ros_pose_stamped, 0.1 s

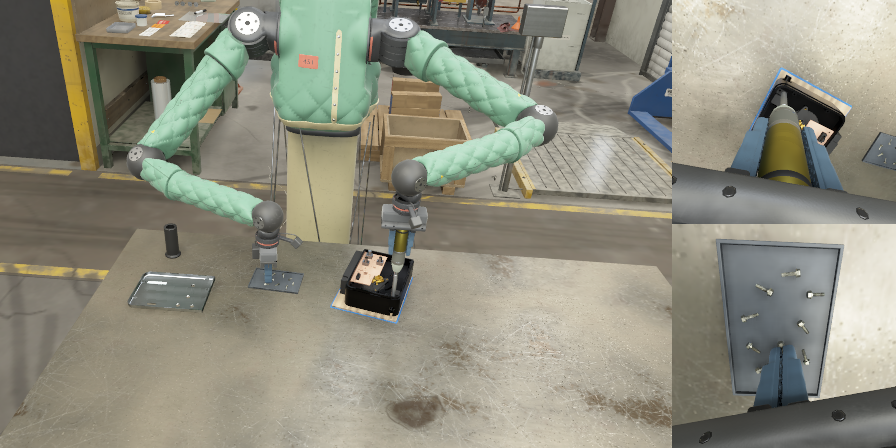R 648 -104 15, 0 0 -100, 98 18 0, 1. L 758 255 216, 0 -1 -100, 0 -100 1, 34. Base. Camera 2036 102 1041, -86 -1 -51, -4 100 5
right_pose: {position: {x: 0.6479, y: -0.1040, z: 0.0150}, orientation: {x: -0.642, y: -0.767, z: -0.002, w: 0.002}}
right_gripper: {position: 0.0011}
left_pose: {position: {x: 0.7579, y: 0.2555, z: 0.2164}, orientation: {x: 1.000, y: -0.002, z: -0.001, w: 0.003}}
left_gripper: {position: 0.0338}
base: {forward: 0.0000, left: 0.0000, turn_left: 0.000}

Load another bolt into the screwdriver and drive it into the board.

right_pose: {position: {x: 0.6480, y: -0.1040, z: 0.0141}, orientation: {x: -0.642, y: -0.767, z: -0.002, w: 0.002}}
right_gripper: {position: 0.0000}
left_pose: {position: {x: 0.7579, y: 0.2556, z: 0.2152}, orientation: {x: 1.000, y: -0.002, z: -0.001, w: 0.000}}
left_gripper: {position: 0.0011}
